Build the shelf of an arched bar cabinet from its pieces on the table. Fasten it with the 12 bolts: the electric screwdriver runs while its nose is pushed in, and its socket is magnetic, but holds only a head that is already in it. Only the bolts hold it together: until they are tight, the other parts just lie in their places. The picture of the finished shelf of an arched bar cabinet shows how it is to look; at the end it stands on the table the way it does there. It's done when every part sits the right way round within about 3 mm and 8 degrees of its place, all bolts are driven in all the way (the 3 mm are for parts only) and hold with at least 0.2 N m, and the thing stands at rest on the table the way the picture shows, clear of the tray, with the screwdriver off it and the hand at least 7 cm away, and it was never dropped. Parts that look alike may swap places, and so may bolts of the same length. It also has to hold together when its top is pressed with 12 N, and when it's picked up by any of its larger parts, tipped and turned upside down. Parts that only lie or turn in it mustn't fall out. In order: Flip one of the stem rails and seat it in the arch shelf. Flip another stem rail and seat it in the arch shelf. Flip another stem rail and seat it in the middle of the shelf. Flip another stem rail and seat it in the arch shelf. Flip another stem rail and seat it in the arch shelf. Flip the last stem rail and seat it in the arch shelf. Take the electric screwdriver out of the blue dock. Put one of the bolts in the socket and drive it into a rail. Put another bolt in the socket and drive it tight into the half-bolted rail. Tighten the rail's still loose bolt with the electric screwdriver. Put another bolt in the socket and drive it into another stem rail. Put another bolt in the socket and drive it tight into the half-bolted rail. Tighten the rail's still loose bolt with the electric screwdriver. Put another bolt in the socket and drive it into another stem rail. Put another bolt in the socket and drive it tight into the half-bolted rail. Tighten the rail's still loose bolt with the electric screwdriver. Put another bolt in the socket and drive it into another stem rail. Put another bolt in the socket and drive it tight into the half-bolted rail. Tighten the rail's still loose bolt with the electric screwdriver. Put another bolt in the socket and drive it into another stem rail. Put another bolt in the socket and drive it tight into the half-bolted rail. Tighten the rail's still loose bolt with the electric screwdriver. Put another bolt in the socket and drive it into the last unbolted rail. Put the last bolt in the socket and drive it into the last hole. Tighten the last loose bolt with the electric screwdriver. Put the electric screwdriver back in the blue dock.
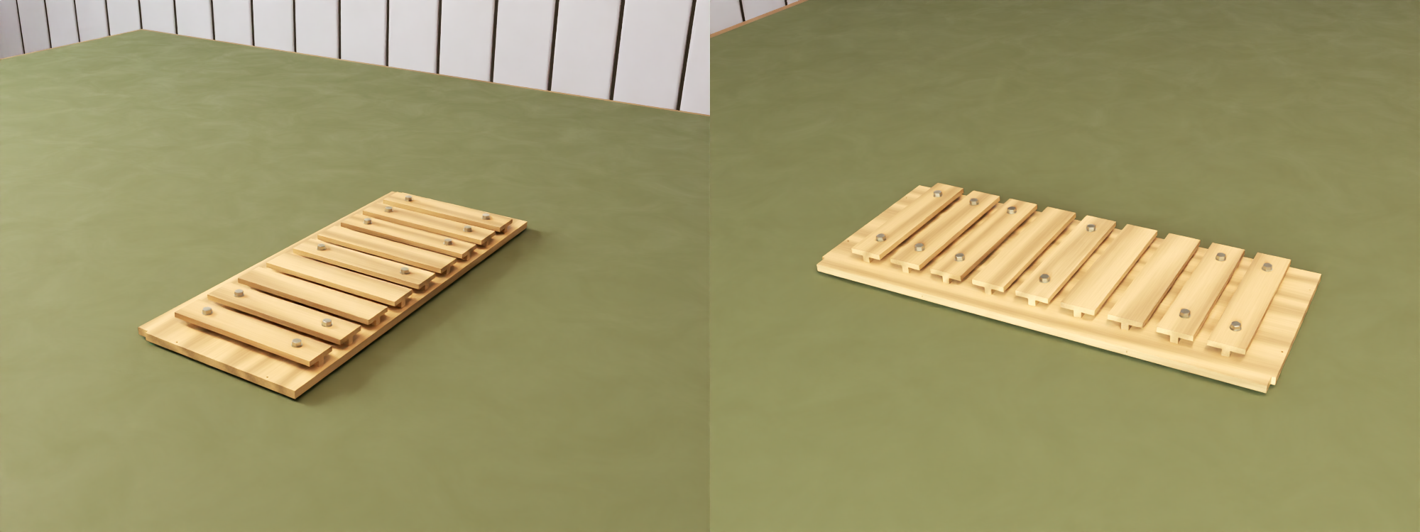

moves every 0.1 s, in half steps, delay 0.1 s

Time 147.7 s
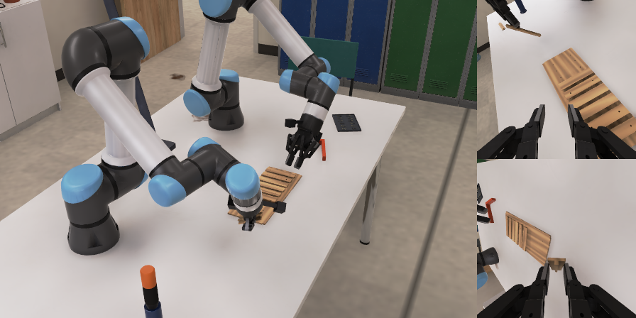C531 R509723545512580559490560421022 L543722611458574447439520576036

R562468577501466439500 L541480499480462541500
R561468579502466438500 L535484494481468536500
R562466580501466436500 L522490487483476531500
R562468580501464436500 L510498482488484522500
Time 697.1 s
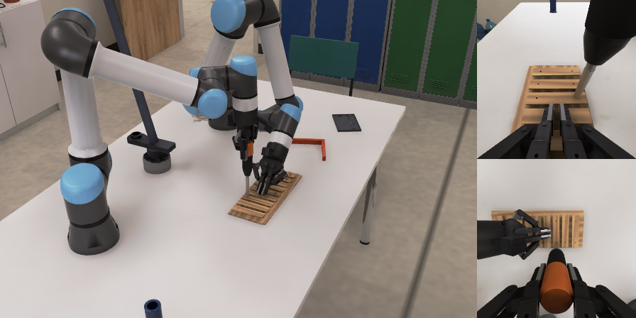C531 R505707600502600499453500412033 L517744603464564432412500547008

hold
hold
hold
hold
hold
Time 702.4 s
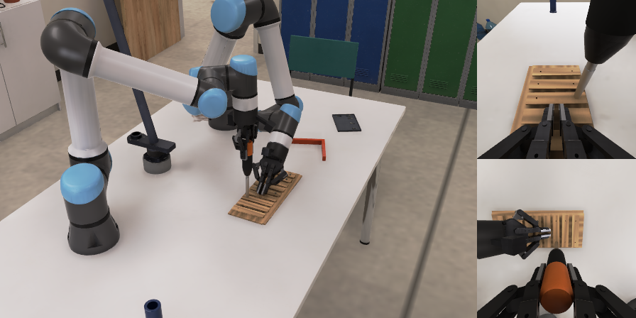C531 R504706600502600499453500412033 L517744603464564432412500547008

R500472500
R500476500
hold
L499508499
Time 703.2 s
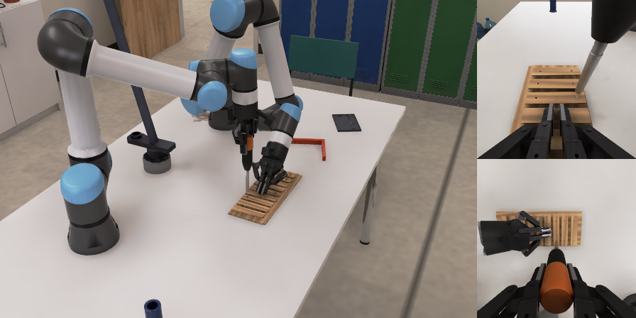C531 R504701600502600499453500412033 L517744604464565433412499547008

L535470548502500489500
L549476562503500481500
L559490572506502476500
L566498576508504470500
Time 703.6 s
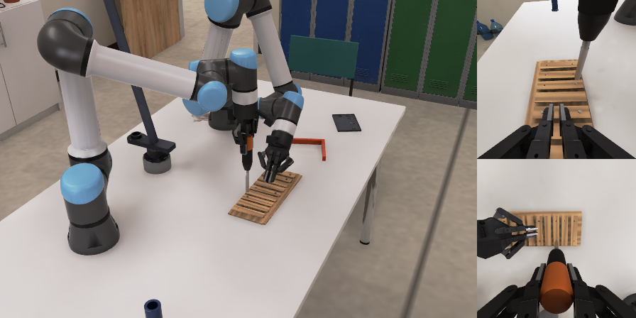C531 R504701600502600499453500412033 L524738614470568433412507547008

L569502578511504470500
L570500581511504470500
L571500583513506471500
L571502583516508474500
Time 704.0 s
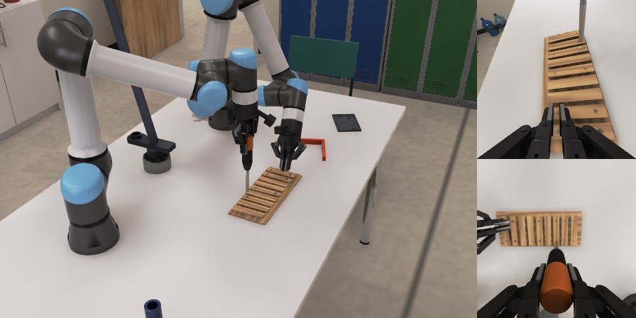C531 R504701600502600499453500412033 L539737630484576437416523550008

L570504581517508475500
L570504581519508476500
L571502580520510478500
L572502581522512479500
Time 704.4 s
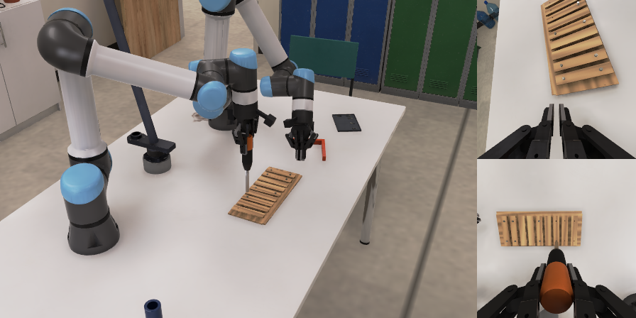C531 R504701600502600499453500412033 L554738648495584446425533557008

L571500583520514480500
L570498581520514483500
L570498581522516485500
L571500585523518486500
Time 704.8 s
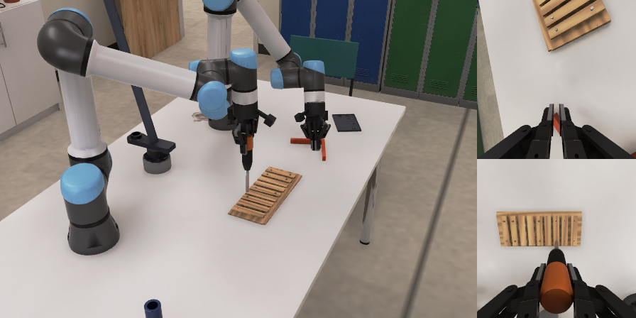C531 R504701600502600499453500412033 L569738665503590457436534569008

L571500585523520489500
L571500585522522490500
L568500583522522493500
L567500584521522495500
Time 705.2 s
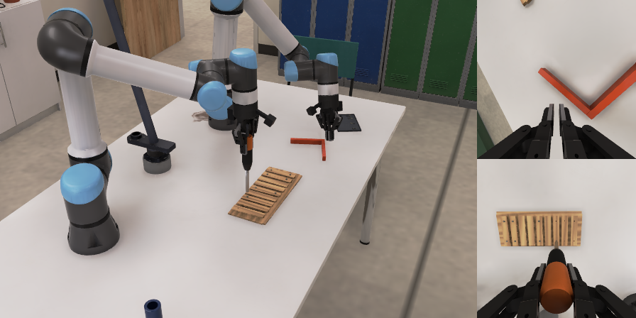C531 R504701600502600499453500412033 L585737683506595471451528582008

L566498586521524495500
L569498588521526497500
L570498587521528500500
L570500581521528500500
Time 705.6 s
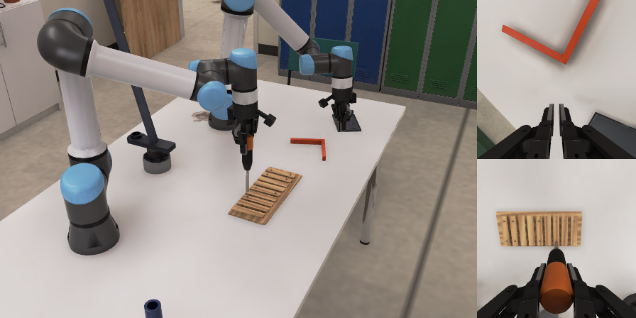C531 R504701600502600499453500412033 L600737701505599484467517593008

L568504574518528500500
L560510568517526502500
L547516553513520504500
L533520538509514502500
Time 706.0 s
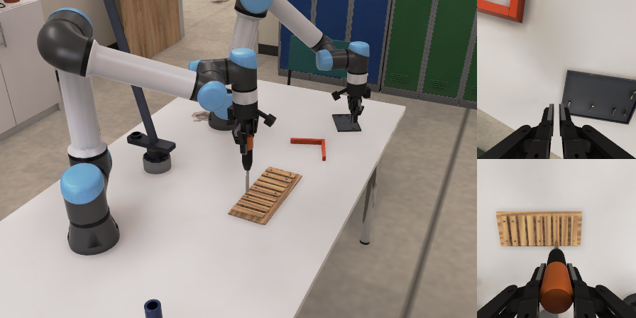C531 R504701600502600499453500412033 L614738717502600496487504599008

L517520520506508500500
L505516507
L501508501
hold
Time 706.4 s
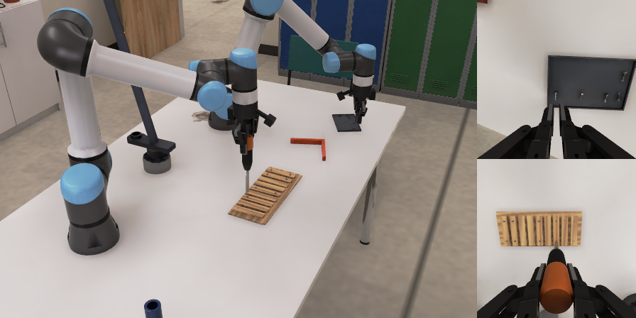C531 R504701600502600499453500412033 L618742723500600500494500600008

hold
hold
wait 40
L497506500
L496512499
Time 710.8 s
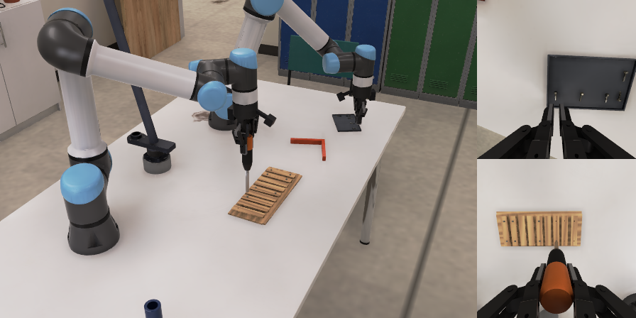C531 R504701600502600499453500412033 L618742723501600500494500600008

L496520499
L499522499
L500520500500498500500
L500514500
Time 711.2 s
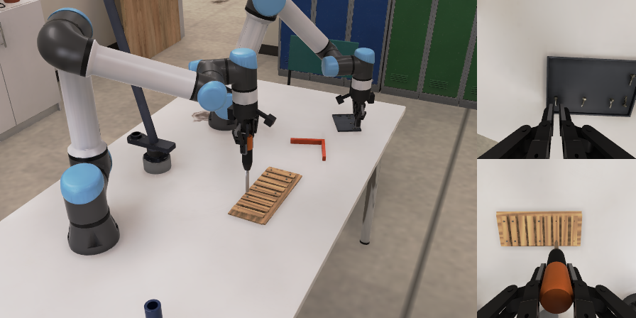C531 R504701600502600499453500412033 L618746723501600500494500600008

L500508503
L499506504
L499506507
L499504507
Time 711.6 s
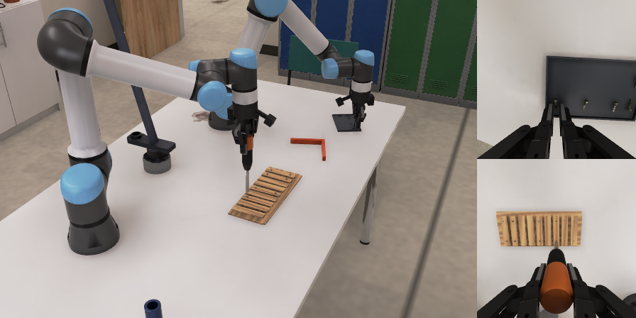C531 R504701600502600499453500412033 L618748723501600500493500600009

L499504507
hold
L499500501
hold
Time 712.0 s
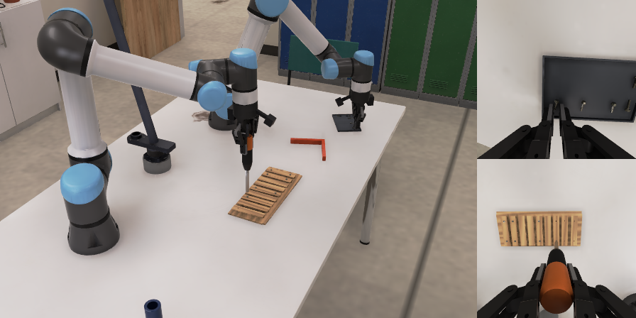C531 R504701600502600499453500412033 L618748724501600500493500600008

hold
hold
hold
hold
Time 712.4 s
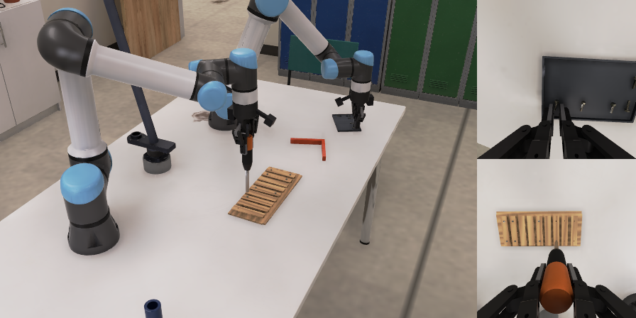C531 R504701600502600499453500412033 L617748724501600500493500600008

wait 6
L499498501
L496498502
L493500502
L494502497
L498500496
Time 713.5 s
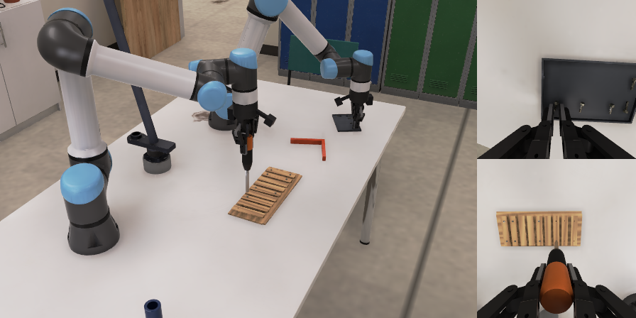C531 R504701600502600499453500412033 L617748724501600500493500600008

L501500496
L500502497
hold
hold
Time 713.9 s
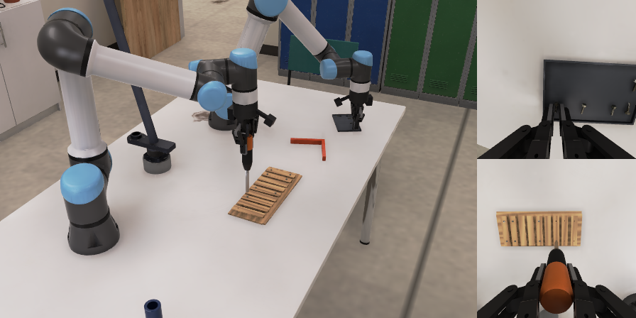C531 R504701600502600499453500412033 L616748724501600500493500600008

L500502500500500500495
hold
hold
hold
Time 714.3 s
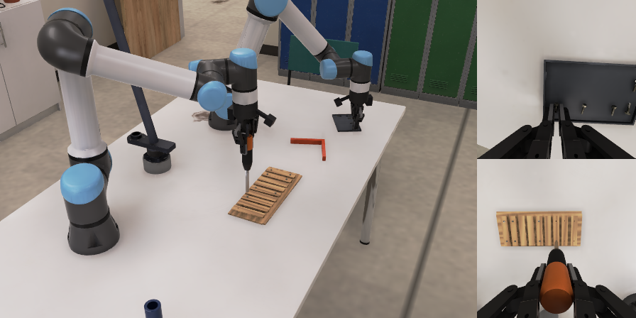C531 R504701600502600499453500412033 L616748723501600500493500600006

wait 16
L500502500500500500514
L500502500500500500506
hold
hold
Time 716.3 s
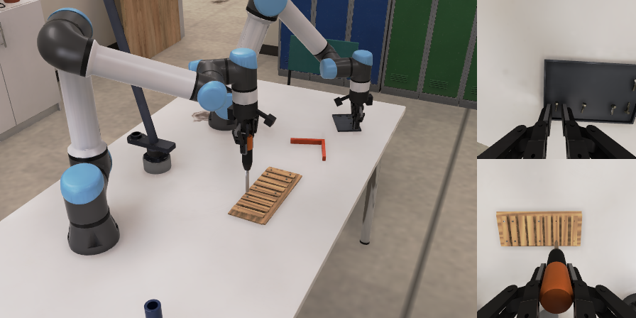C531 R504701600502600499453500412033 L616748723501600500493500600012

hold
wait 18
L499502501
L500490503
L501480501501500501497
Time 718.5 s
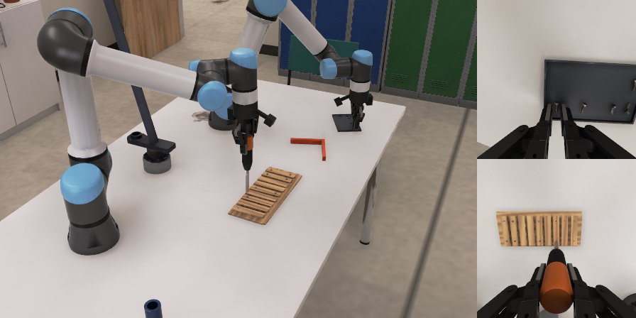C531 R504701600502600499453500412033 L616748723501600500493500600012

L505472497
L508474494
hold
L501496499
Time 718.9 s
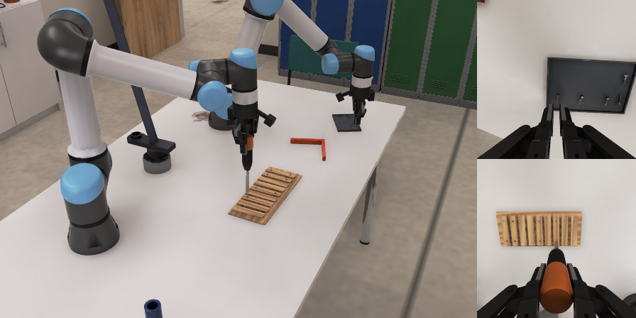C531 R504701600502600499453500412033 L618742723500600500493500600009

hold
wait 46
L501506501500502500500
L500512503500506500500
L497518503500506500500
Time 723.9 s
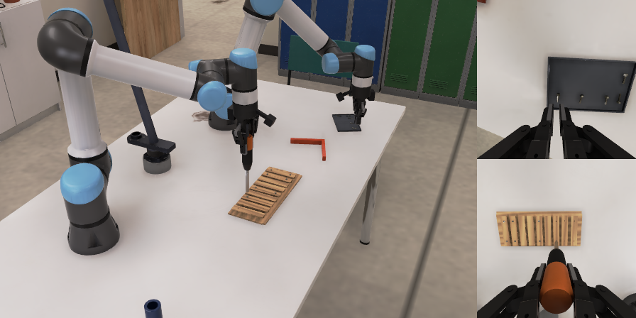C531 R504701600502600499453500412033 L618743723500600500494500600009

L499518501501506499500
L501518501
L500514500
L500510500
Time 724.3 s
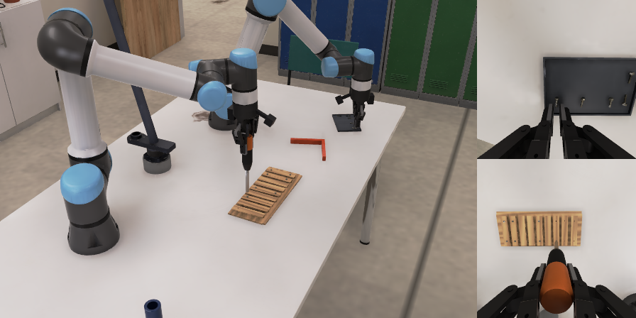C531 R504701600502600499453500412033 L618746723501600501498499600009

hold
L499502501
L497502503
L496502502
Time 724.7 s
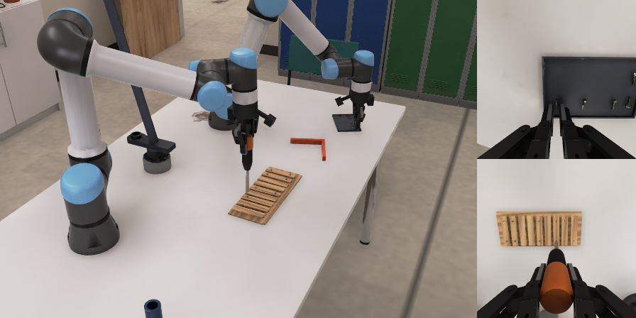C531 R504701600502600499453500412033 L618748723501600501498499600009

L494500500
L494500500
hold
hold
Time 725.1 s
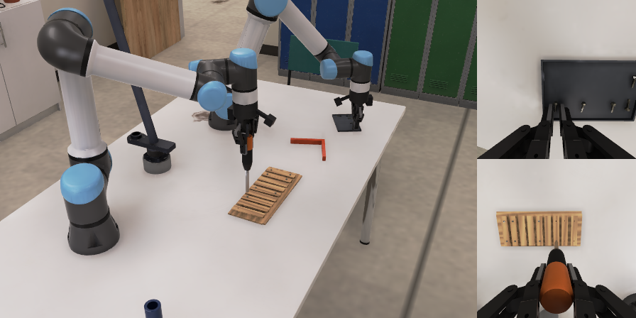C531 R504701600502600499453500412033 L616748724501600501498499600009

L500500500500500500491
hold
hold
hold
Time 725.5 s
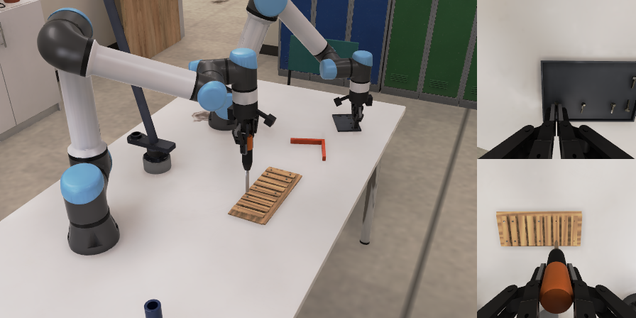C531 R504701600502600499453500412033 L616748724501600501498499600002

hold
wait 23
R503498503501500499500 L500498500
R511498512505500497500 L500492500
R521498524510502495500 L499486499499500501500
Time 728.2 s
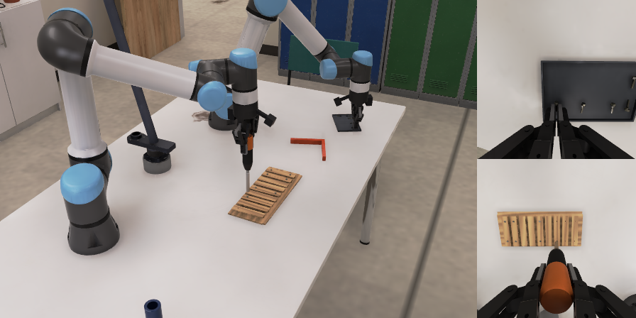C531 R505701601503600500453501412033 L616748724501600501498499600002

R536496541516502491500 L493478493496496502500
R550496555523502486500 L484474485495492503500
R560496570529502483500 L469474472489486506500
R568494580533502481500 L452480454482480511500
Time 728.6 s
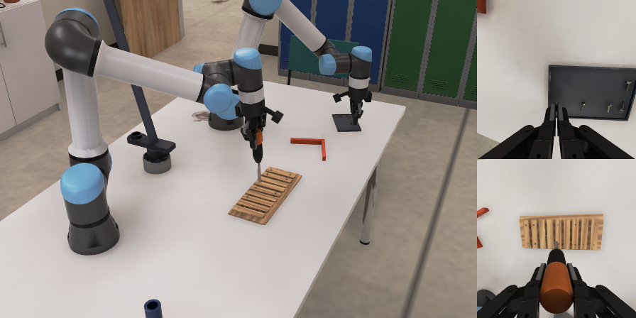C531 R514701611510599513452516414033 L614743721499600498493502600002

R571492580534500480500 L439490440478474513500
R566494576533498481500 L428500430477468517500
R556496569530498484500 L422504428476466521500
R546496560526498486500 L421502426474466523500
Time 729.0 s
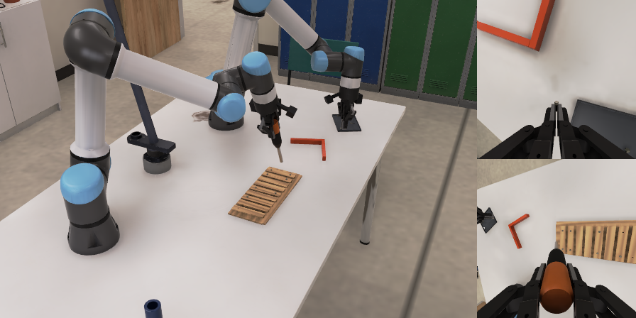C531 R528700627522591535457541420033 L600741708491598482472515595002

R533496541521498489500 L422502425474466525500
R521496524514498494500 L424502426476466527500
L424502426477466528500
L424502426479468529500
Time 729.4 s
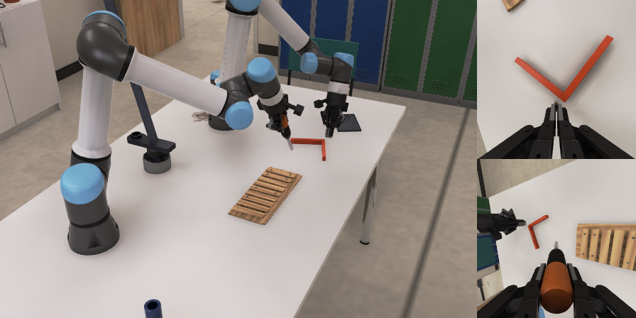C531 R535700635527584546461553425033 L583742693481591463446522581002

R500498500 L421502426480468531500
L420500428482470532500
L420496428482472535500
L423494431482474535500
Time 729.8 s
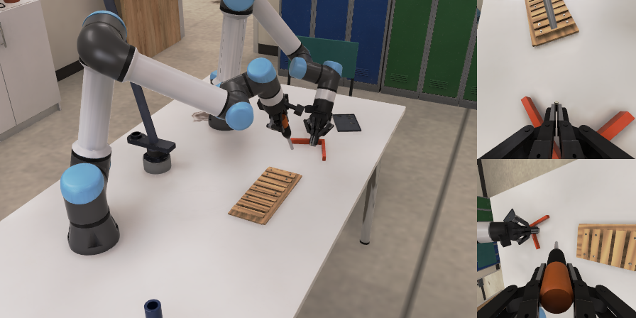C531 R535700635527584546461554425033 L566742677472580447424516563002

L427492432486476533500
L439490440489482528500
L454488453491488522500
L470488468495492514500
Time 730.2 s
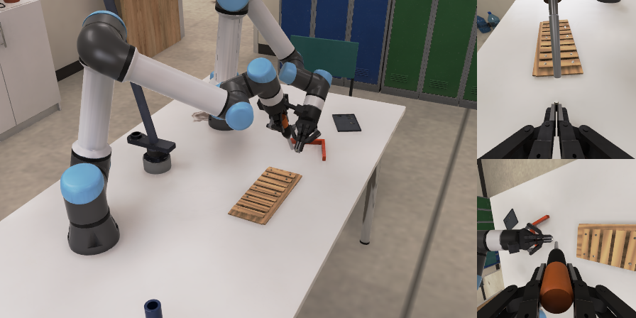C531 R535700635527584546461554425033 L551740664465568435413503550002

L483488480496496507500
L492492491
hold
L500498500
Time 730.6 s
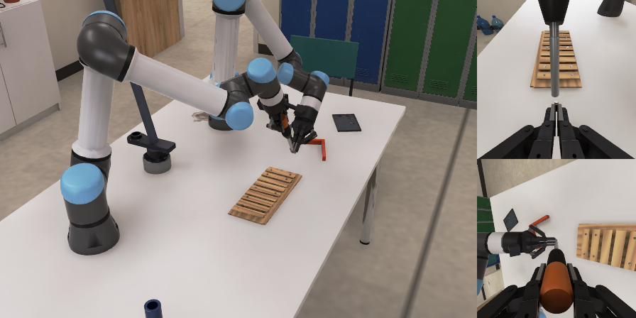C531 R535700635527584546461554425033 L548738660464565433412500547002

hold
hold
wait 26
L500498497
L500494494
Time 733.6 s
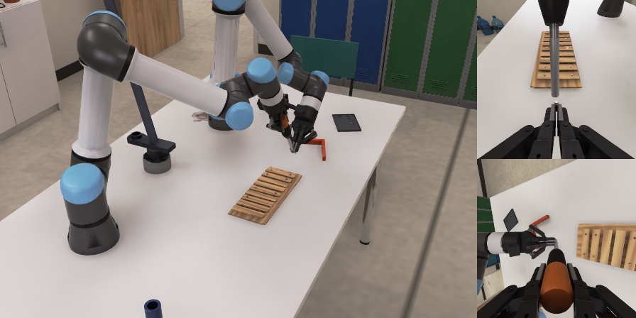C531 R535700635527584546461554425033 L548738660464565433412500547002

L501488493
L501488493
L498490493
L497492495
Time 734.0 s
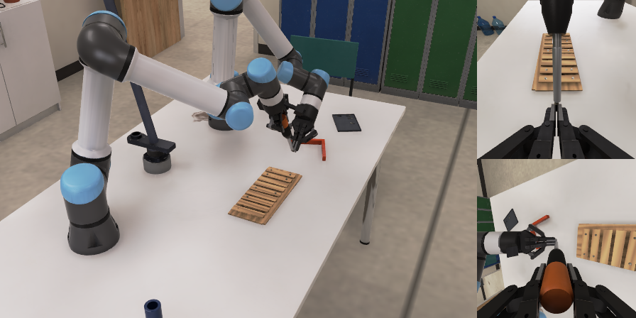C531 R535700635527584546461554425033 L548736658464565433412500547002

L497492495
L497492495
L496492496
L497492497
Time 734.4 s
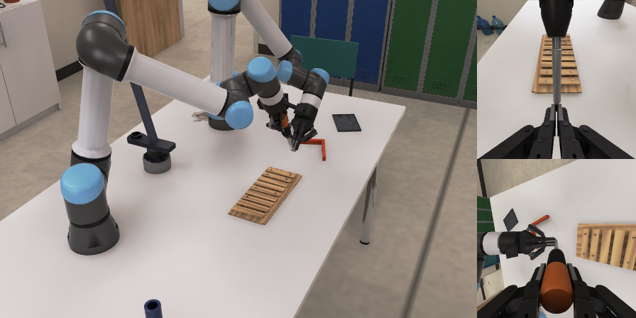C531 R535699635527584546461553425033 L547735658464565433412500547002

hold
L501500499
L501502501
L501504501
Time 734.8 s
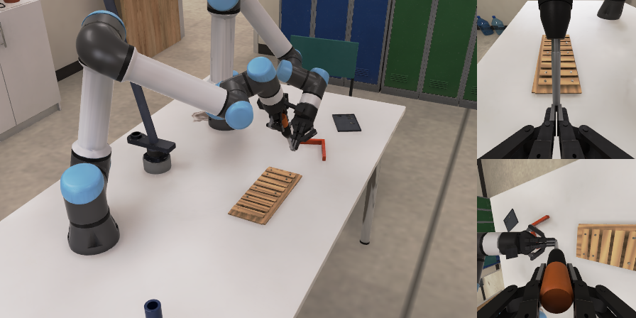C531 R535699635527584546461553425033 L547735658464565433412500548002

L501504501
hold
hold
hold
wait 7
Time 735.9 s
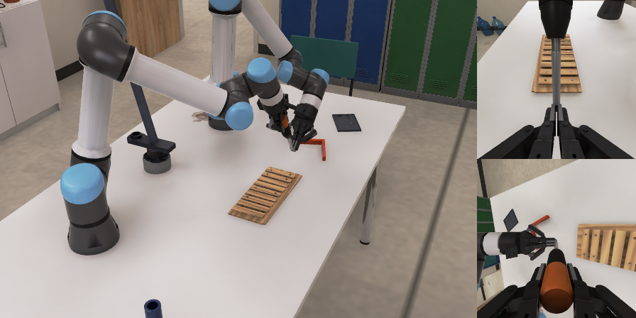C531 R535699635528584546461554425033 L547735658464565433412500547002

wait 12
L500502500500500500514
L500502500500500500508
hold
hold
hold
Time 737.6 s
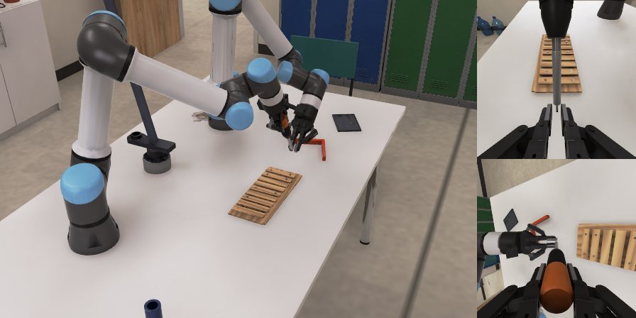C531 R535700635527584546461554425033 L547735658464565433412500547014

hold
hold
hold
hold
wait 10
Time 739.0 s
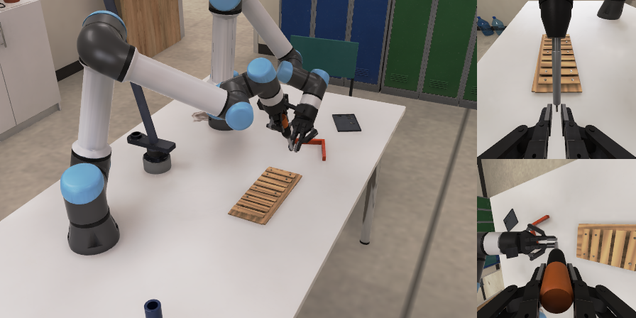C531 R535700635527584546461554425033 L547735658464565433412500547014

hold
hold
hold
hold
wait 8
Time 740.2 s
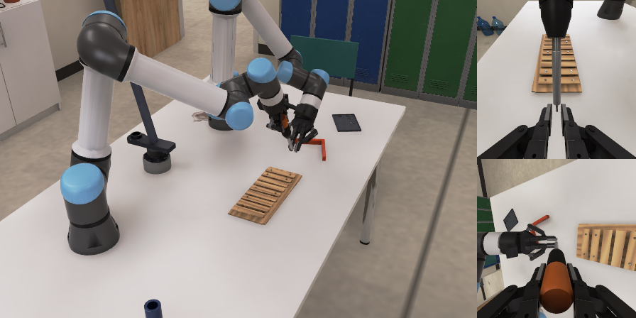C531 R535700635527584546461554425033 L547735658464565433412500547014

hold
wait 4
R499496499 L501498501
R499494499 L503496503
R497490495 L505494507
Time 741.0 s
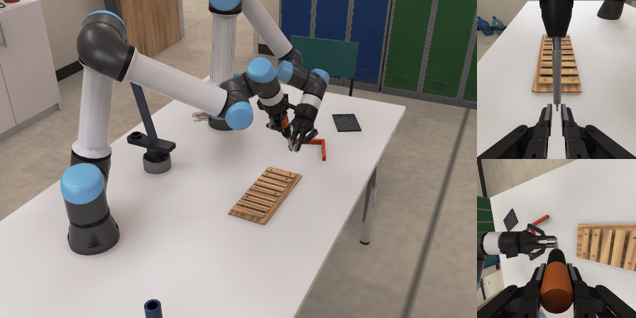C531 R535699635527584546461554425033 L548735658464565433412500547014

R495486488 L503494505
R492484476496500502500 L497496495503502500500
R488484462488502505500 L486498477504502498495
R481486446481504507500 L474502458504502498500
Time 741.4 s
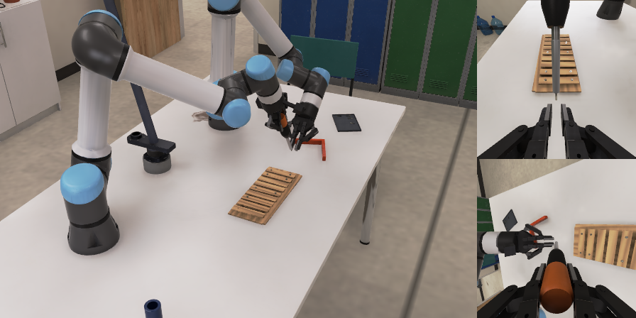C531 R533697631527586544460551424033 L547734658463566434412499548014

R476490428475504510500 L464504441505502497500
R475492414471502514500 L459508429505502497500
R475492402467500519500 L457508422504502498500
R475490402464500519500 L456510420501500499500
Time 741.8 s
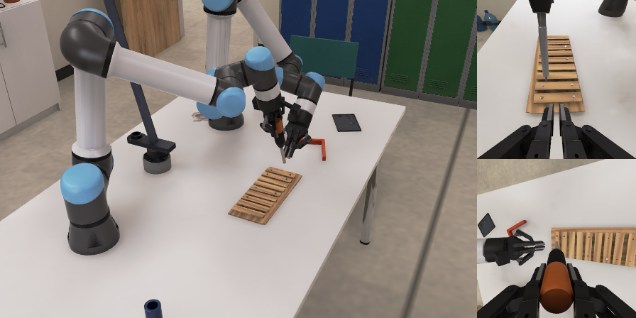C531 R528695615519594526455532417033 L539736644463569438413499550008

R475492408467500519500 L457510422500500497500
R476500419471498517500 L456510420
R480510436477496514500 L456510420496498499500
R486518458484498509500 L456510420494496500500
